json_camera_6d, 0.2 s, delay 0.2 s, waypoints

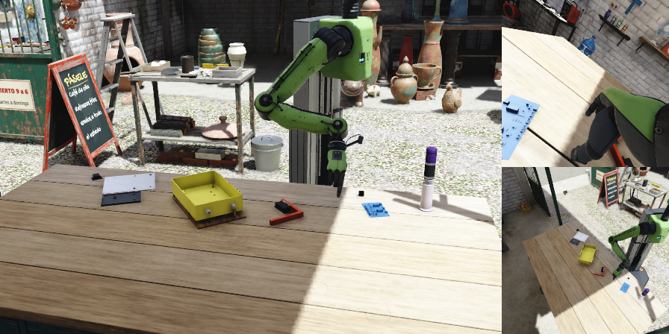R 312 80 1818, 1 95 30, -20 29 -94, 44, tips 15 6 124, 15 87 125, 6 44 74, -10 41 66. Base. Camera 1590, -3 -93 -37
{"arm": {"position": [0.312, 0.080, 1.818], "rotation": [0.981, 0.052, -0.188, -0.195, 0.293, -0.936], "gripper": 0.044, "thumb": [0.015, 0.006, 0.124], "index": [0.015, 0.087, 0.125], "middle": [0.006, 0.044, 0.074], "ring": [-0.010, 0.041, 0.066]}, "base": [0.000, 0.000, 0.000]}

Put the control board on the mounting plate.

{"arm": {"position": [0.361, 0.079, 1.810], "rotation": [0.995, 0.012, -0.101, -0.100, 0.312, -0.945], "gripper": 0.044, "thumb": [0.015, 0.007, 0.124], "index": [0.015, 0.088, 0.126], "middle": [0.006, 0.044, 0.074], "ring": [-0.010, 0.041, 0.066]}, "base": [0.000, 0.000, 0.177]}
